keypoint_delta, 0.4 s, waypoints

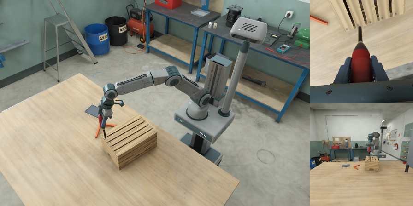R -294 1019 919, -31 94 -15, 43 0 -90, 37. Base. Camera 1351, 1 68 73, 100 -2 0

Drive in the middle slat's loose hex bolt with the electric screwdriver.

R522503473505501491496502509 B500500500
